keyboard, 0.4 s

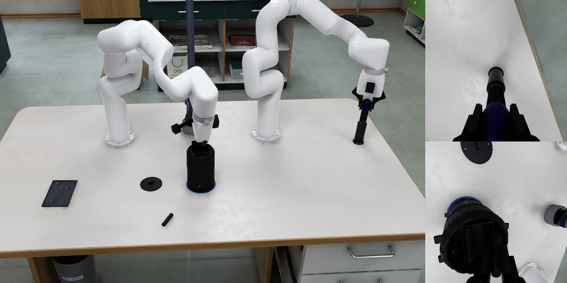R -41 910 1380, -9 92 39, -21 -40 89, 13. L 652 928 1674, 0 100 0, 93 0 -37, 35. Camera 1119, 0 56 83, 100 0 0

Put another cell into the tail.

R> f9 x13 L> x35
